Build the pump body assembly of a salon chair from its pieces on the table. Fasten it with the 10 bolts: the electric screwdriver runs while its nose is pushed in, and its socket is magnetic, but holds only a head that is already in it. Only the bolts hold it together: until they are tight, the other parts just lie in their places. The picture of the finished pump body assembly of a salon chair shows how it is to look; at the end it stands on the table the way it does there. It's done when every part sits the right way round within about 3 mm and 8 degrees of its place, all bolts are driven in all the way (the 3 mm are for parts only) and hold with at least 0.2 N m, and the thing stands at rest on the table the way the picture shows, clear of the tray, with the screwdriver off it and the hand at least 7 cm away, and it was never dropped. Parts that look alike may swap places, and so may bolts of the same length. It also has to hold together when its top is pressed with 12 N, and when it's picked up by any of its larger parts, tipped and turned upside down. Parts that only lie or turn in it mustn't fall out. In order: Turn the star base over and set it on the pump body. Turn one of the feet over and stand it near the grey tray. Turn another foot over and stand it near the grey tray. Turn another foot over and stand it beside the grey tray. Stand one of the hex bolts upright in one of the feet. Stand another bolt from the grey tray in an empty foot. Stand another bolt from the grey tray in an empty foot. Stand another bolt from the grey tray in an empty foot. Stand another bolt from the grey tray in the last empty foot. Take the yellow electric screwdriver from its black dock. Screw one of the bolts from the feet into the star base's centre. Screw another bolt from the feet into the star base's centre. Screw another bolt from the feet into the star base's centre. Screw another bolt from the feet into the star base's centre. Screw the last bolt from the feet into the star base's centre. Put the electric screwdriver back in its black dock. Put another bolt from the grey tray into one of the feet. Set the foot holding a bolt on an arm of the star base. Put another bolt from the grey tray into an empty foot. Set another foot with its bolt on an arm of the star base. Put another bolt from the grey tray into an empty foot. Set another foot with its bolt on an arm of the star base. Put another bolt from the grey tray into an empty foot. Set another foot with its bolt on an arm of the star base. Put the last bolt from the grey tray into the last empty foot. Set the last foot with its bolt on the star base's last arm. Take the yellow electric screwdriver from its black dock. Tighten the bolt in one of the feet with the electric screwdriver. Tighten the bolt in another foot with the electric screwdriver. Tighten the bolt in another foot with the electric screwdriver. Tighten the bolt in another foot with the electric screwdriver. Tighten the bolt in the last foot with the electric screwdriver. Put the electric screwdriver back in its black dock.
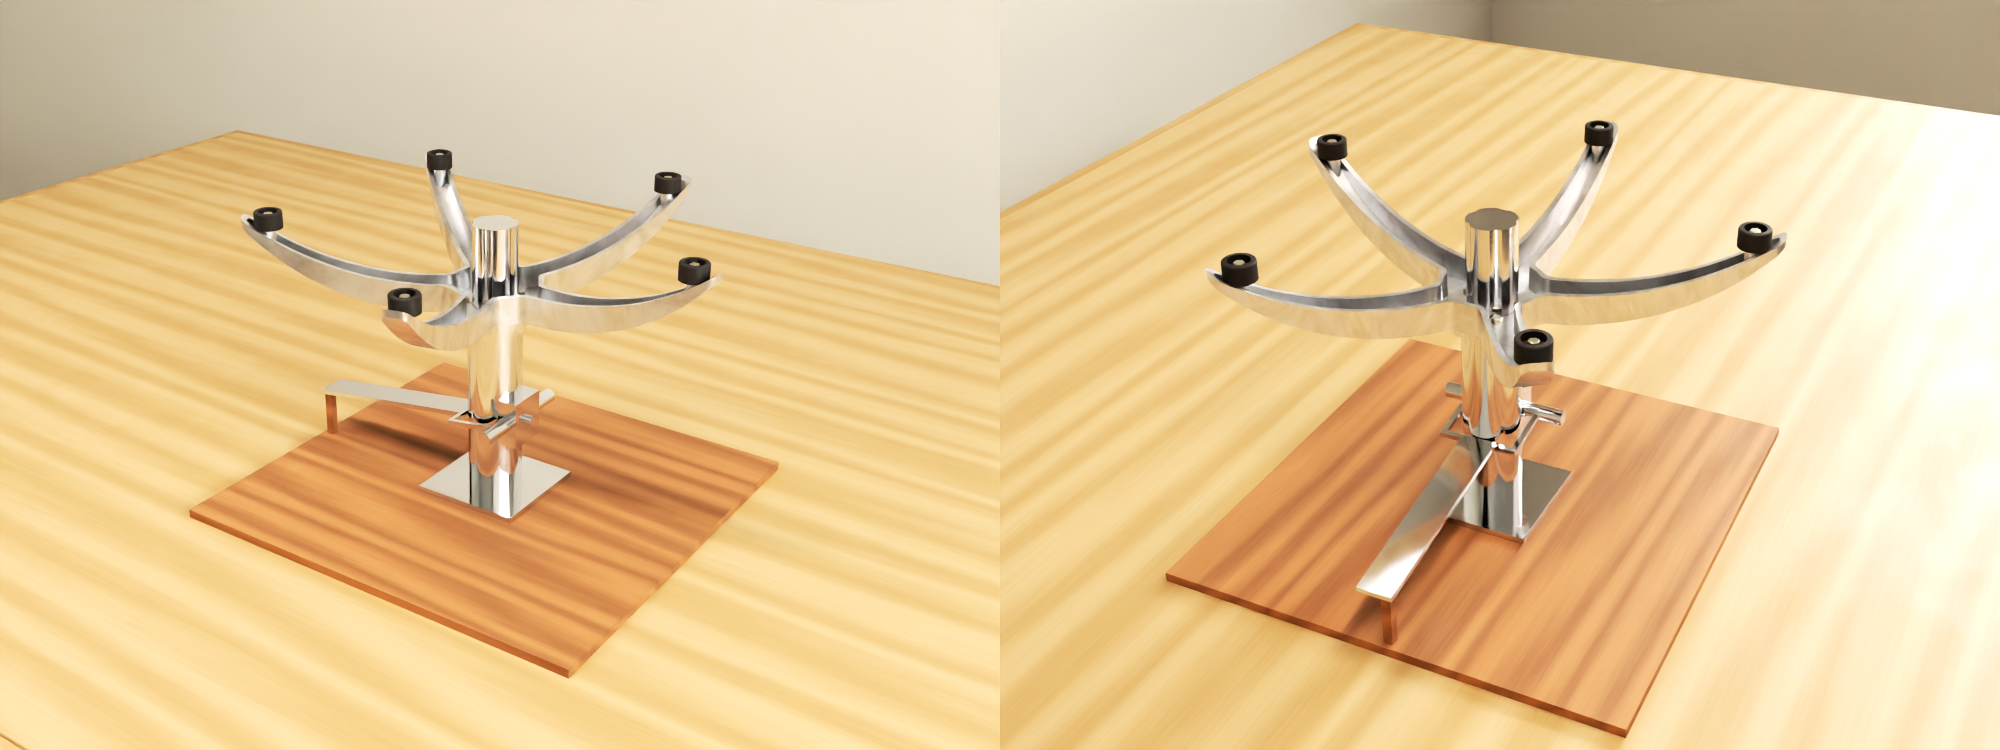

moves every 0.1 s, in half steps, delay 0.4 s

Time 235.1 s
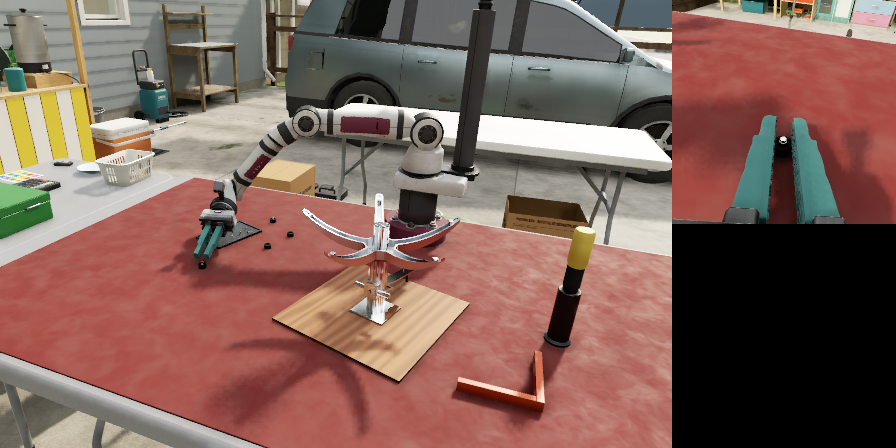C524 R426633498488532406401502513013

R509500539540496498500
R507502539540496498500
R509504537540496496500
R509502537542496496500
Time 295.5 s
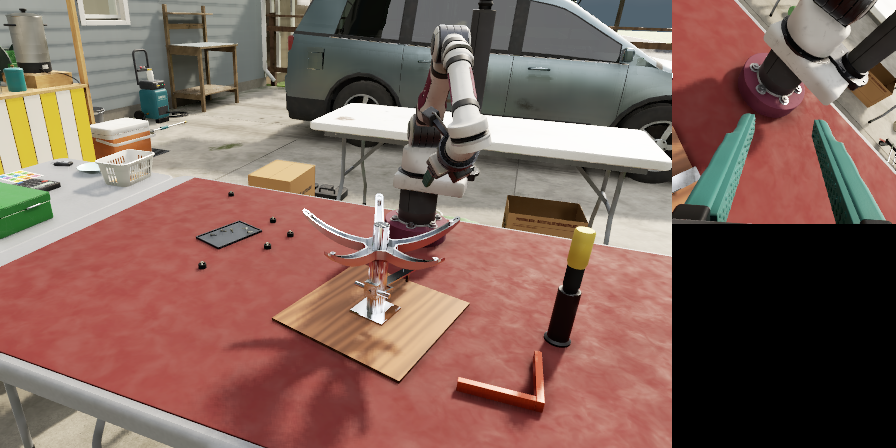C524 R557579489499556583587460529050

R571524454488422515500
R572528452487422517500
R572526452485422517500
R572526452483422516500
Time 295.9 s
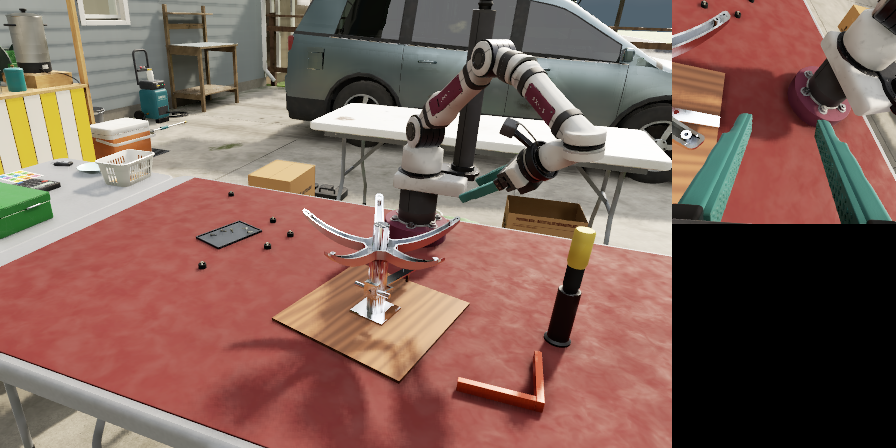C524 R571583479450558565561470573055

R575532449480422515500
R580538446478426515500
R586542443481434512500
R589544442483442510500
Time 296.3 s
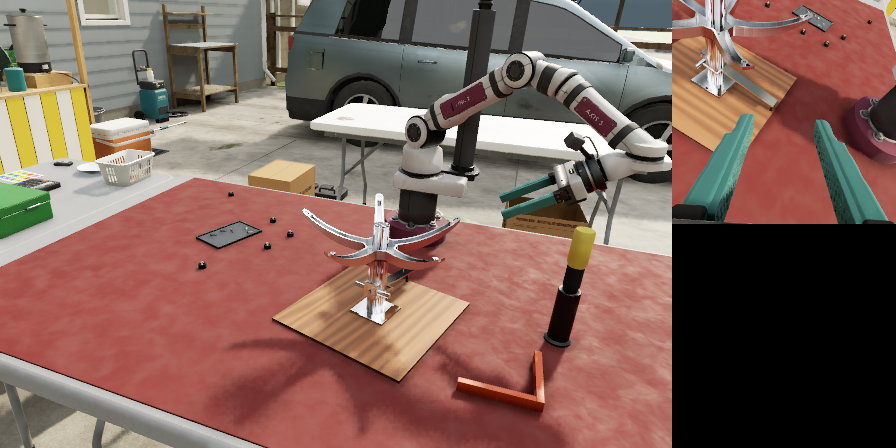C524 R586588470418553523516482597052

R583542442486456507500
R569540449489470503500
R552534457494482500500
R538528464496490499500
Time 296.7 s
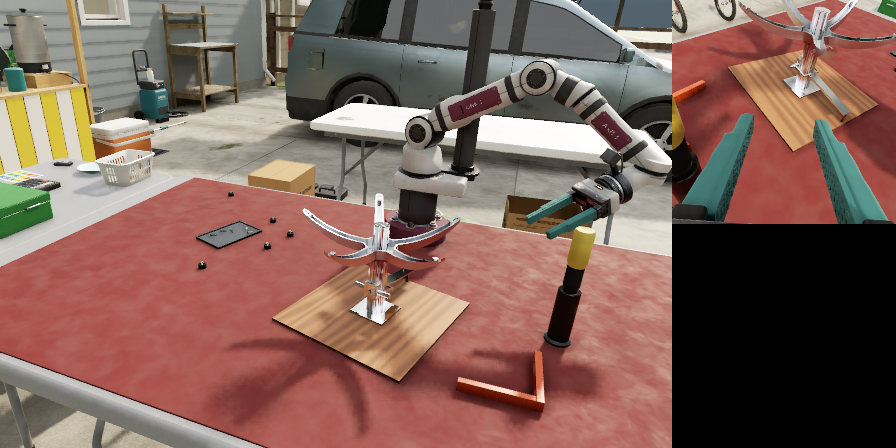C524 R602595459413542473468494594052

R520522468498494500500
R507520471
R495516478
R491512485
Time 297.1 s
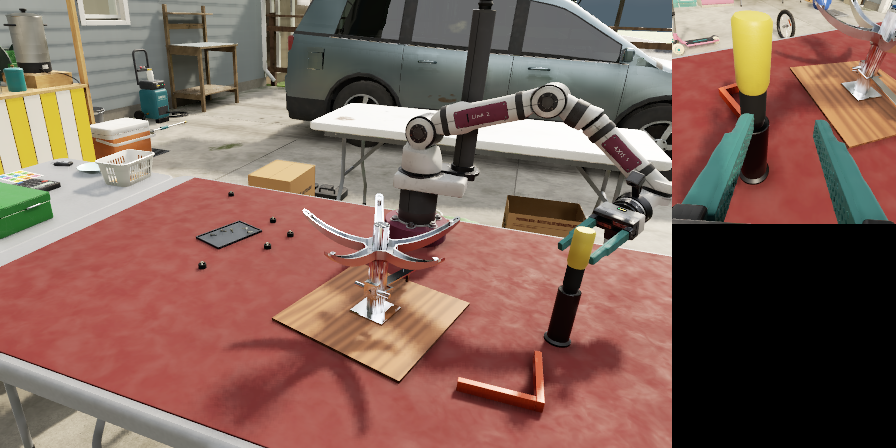C524 R616602449420536452448499585052

hold
R499502498
hold
hold
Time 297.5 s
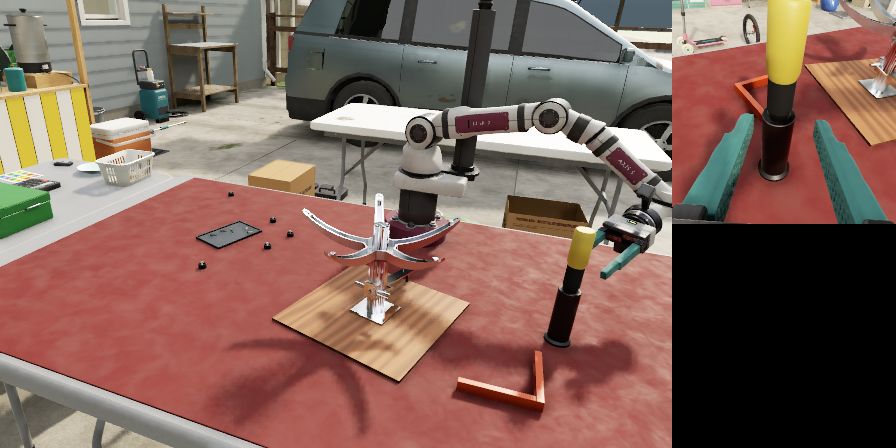C524 R619606444421535450446500584052

hold
hold
hold
hold
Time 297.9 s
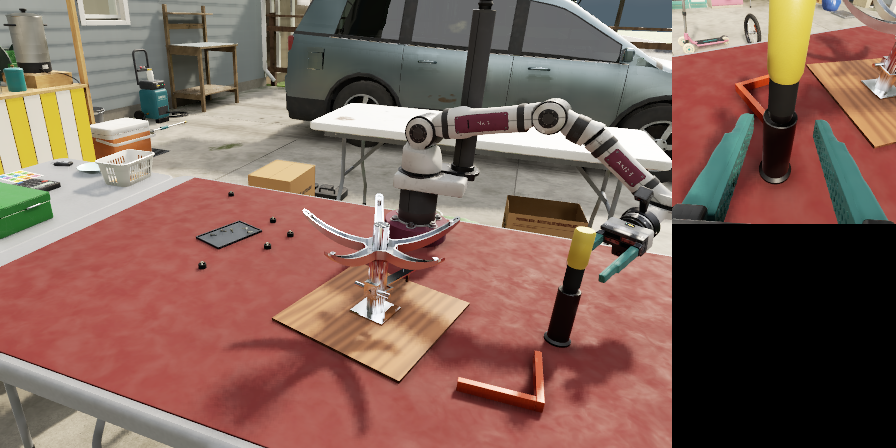C524 R618607443422536449446500584052

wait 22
R497502497
R490504491
R480508482
R469508476
R463506474
R467504477
R474502481
R481500487
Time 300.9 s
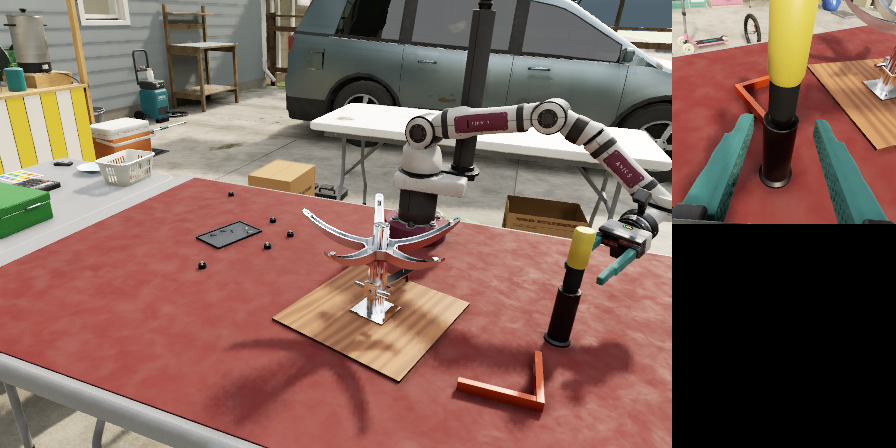C524 R616608441421536449446500584052

R490498491
R495500497
R498500500500498500460
R500500500500498500460
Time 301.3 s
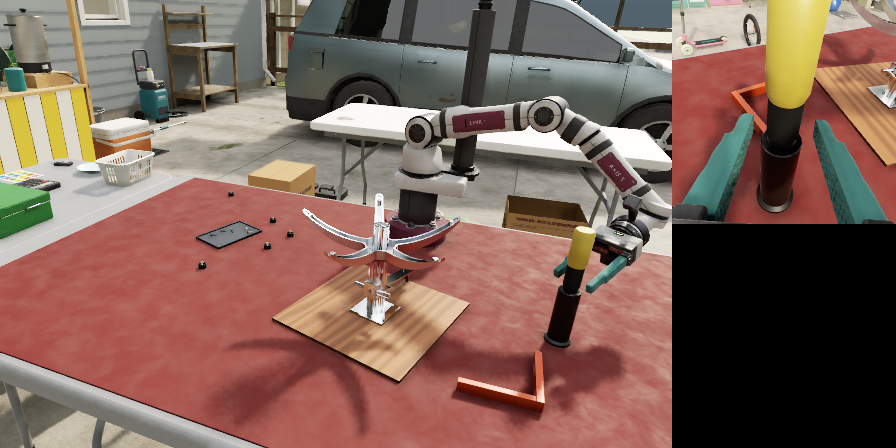C524 R609609436421536449446500584052

R502500500500500500460
R500500500500502500460
R500500500500500500468
hold
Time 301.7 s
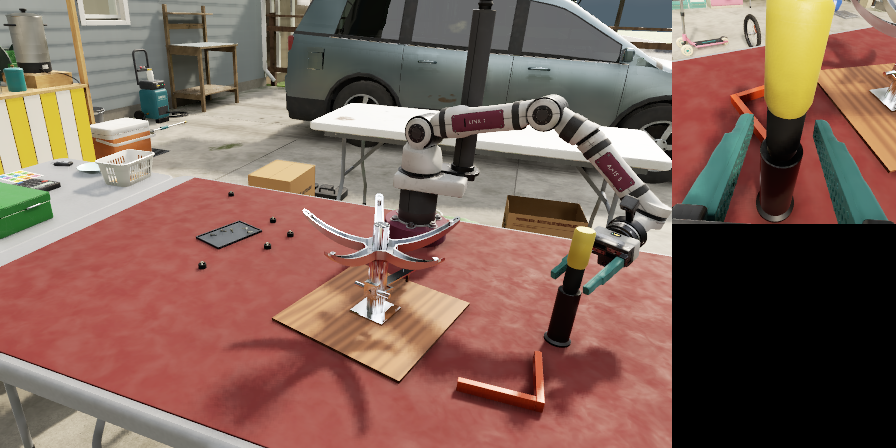C524 R607609435422536449445500584052

hold
hold
hold
hold
hold
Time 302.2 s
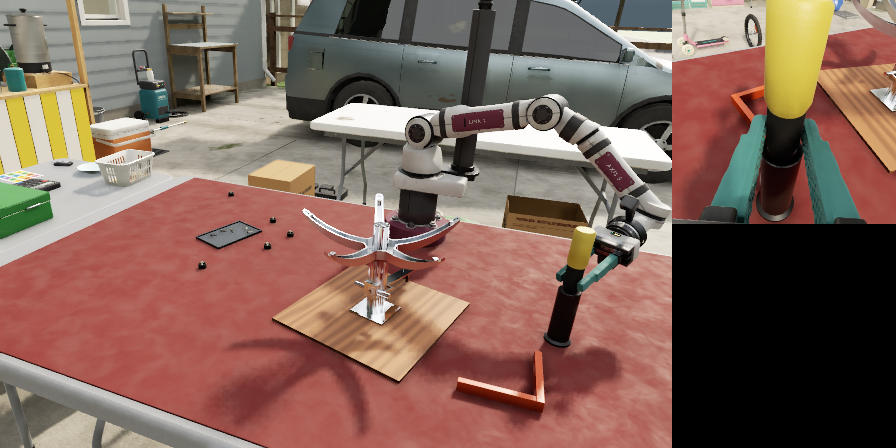C524 R607609435422536449445500584029

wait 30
R500494500
R500482500
R500458500
R500432500
R500412500
R500398500
R500400500
R500414500
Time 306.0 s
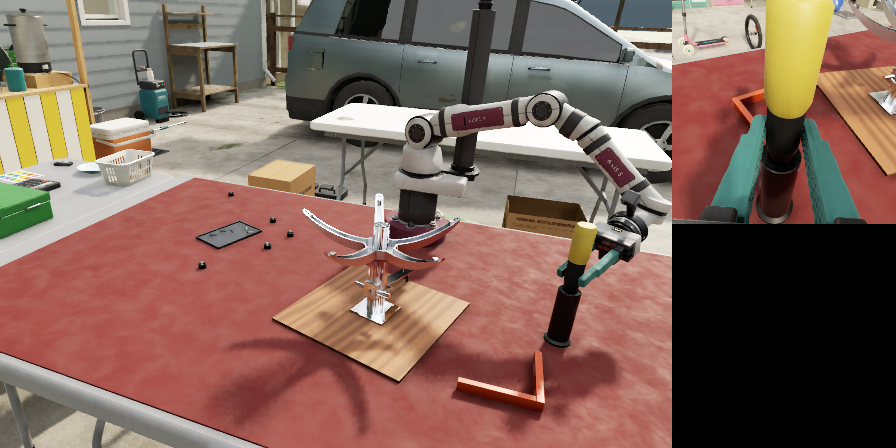C524 R607605435422536449445500584029

R497436505
R491452510500502502500
R480468524500504502500
R468480537500508500500
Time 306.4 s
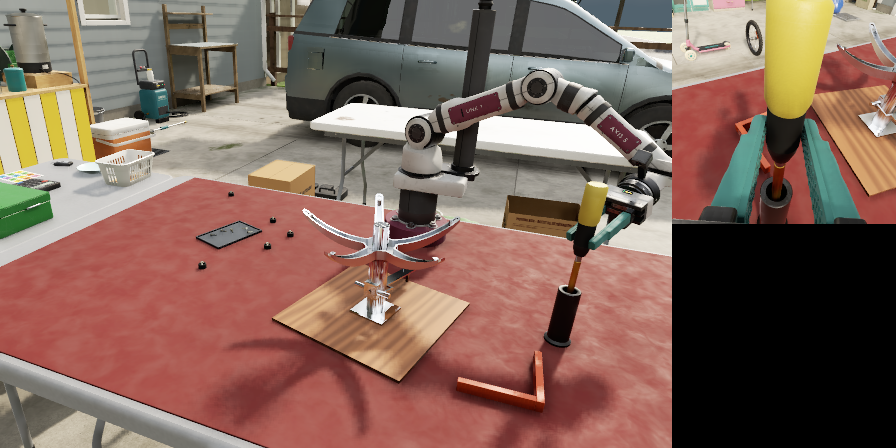C524 R607586435422537449445500583029

R456490553500516500500
R442496566500524500500
R432500572500532502500
R433502570500540502500
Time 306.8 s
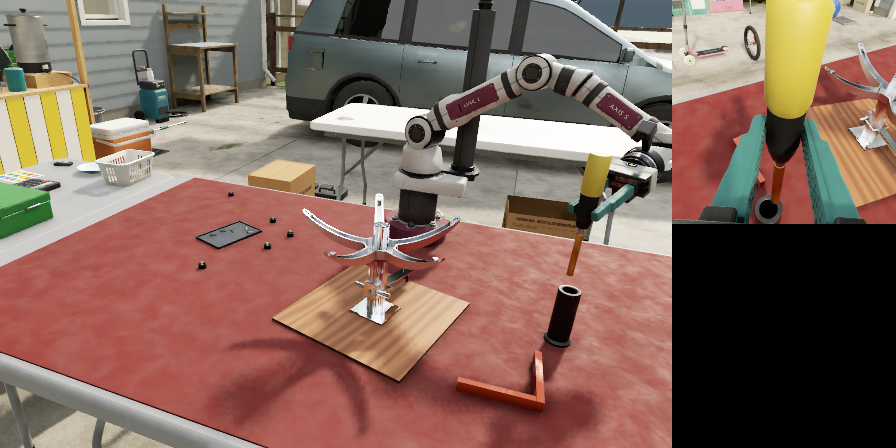C524 R605575437421536450446500584029

R434502566502544500500
R435502562502542500500
R435502560500542500500
R435502562500542502500
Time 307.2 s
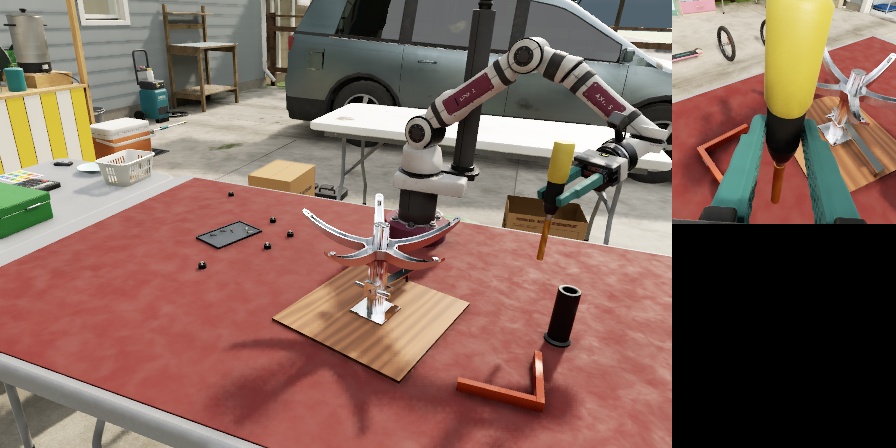C524 R594574450415536461458500591029

R435502560501542502500
R435502560502542500500
R436502558500542500500
R436502558500542502500
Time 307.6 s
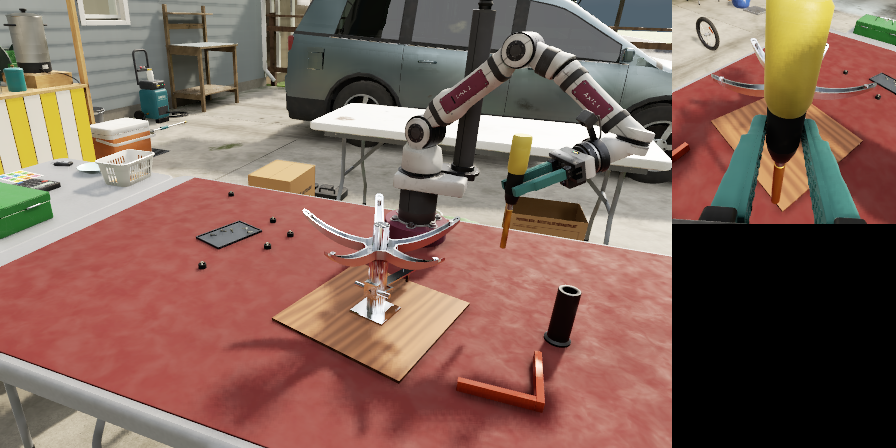C524 R582574461408536483482500598029

R436502558500542502500
R436504558502542500500
R436504558502542500500
R436504556502542500500
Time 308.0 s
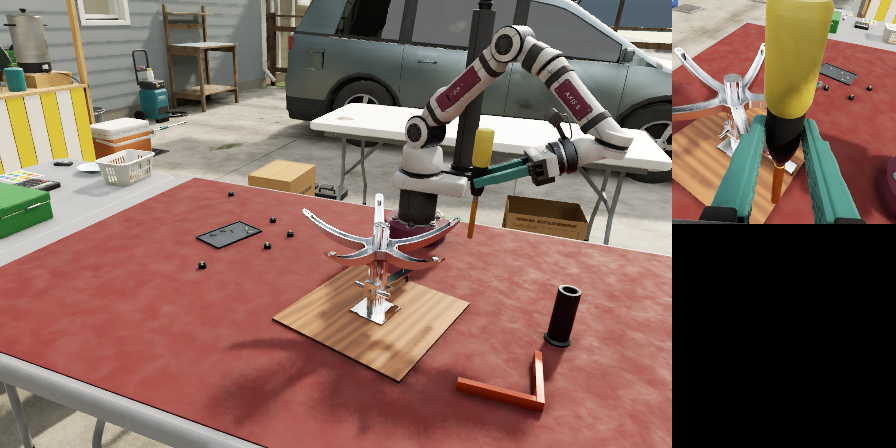C524 R567575474408536514515500599029

R437504554500540502500
R435506554500540502500
R435508554500540500500
R435508554502540500500
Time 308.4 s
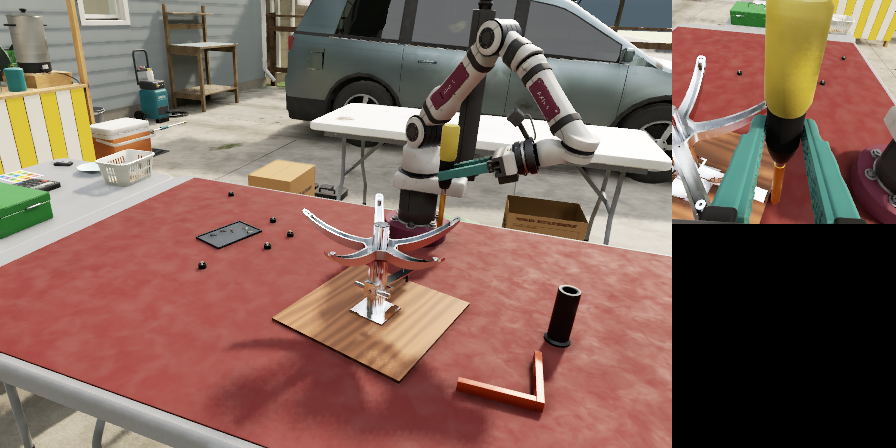C524 R553576486416536540543499590029

R435508554501540502500
R433510551500540502500
R427514554500538500500
R419516558500532500500
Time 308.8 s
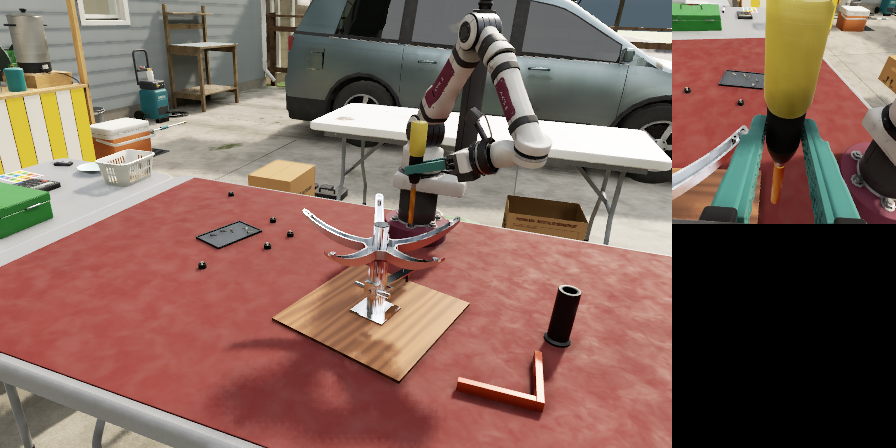C524 R539577498431536562567500574029

R413520560502522500500
R409522559500512502500
R407524557500506502500
R407526557
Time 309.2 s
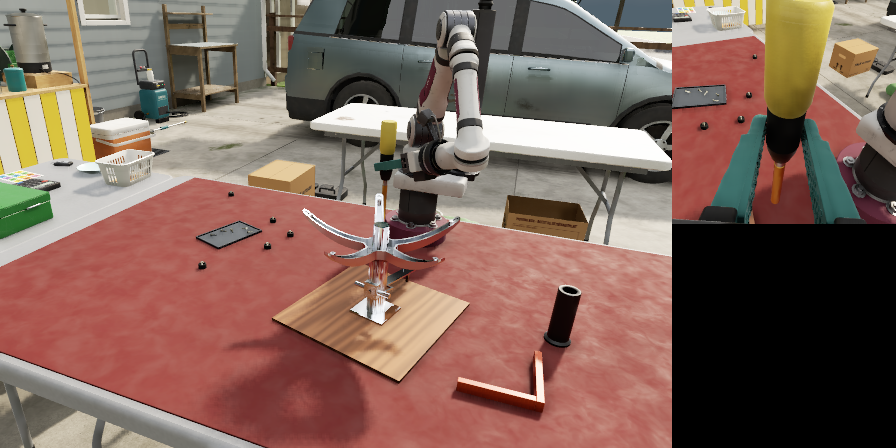C524 R525579509451536580585499552029

R405528557
R406530555
R406534553
R408536553
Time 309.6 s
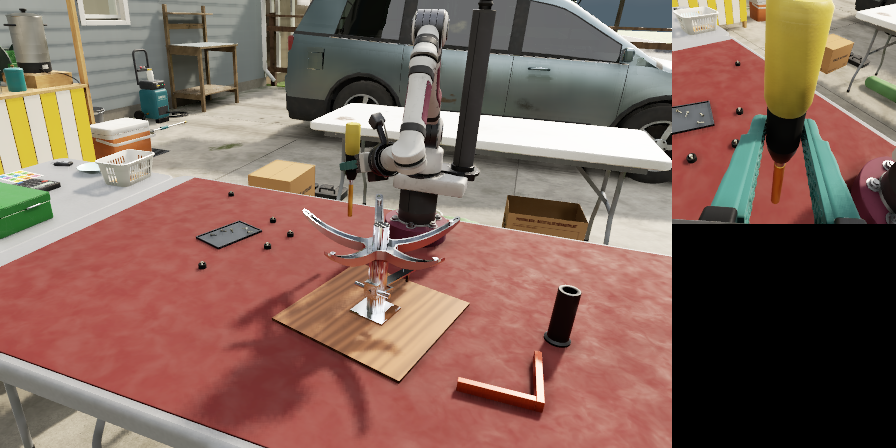C524 R509583520461536585591499542029

R411536550
R419536543
R435536535
R452536525
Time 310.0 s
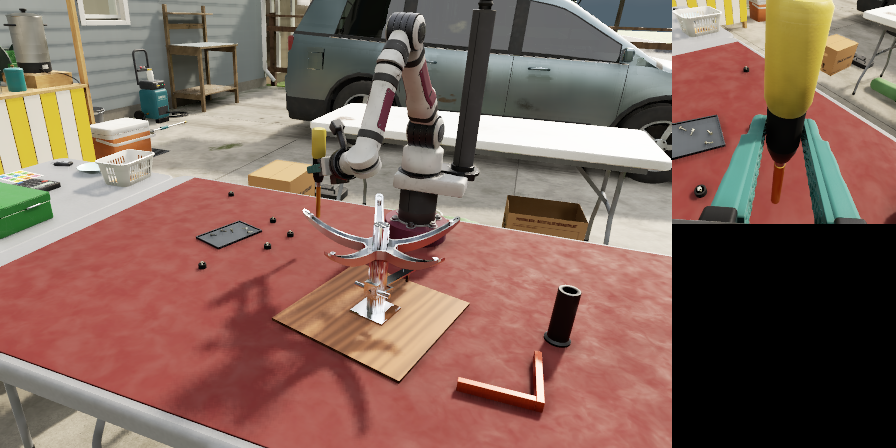C524 R487590533462536585591499541029

R472532514
R486530507
R495520503
hold
